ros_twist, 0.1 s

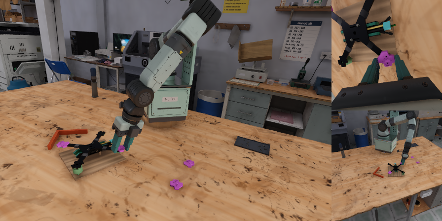R 243 327 821, 29 -10 -95, -87 -44 -21, 41. Camera 286 953 1220, -29 -88 -37, -96 29 7

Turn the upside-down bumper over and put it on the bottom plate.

twist: {linear: {x: 0.006, y: -0.005, z: -0.002}, angular: {x: 0.15, y: 0.38, z: 0.00}}
gripper: {position: 0.031}
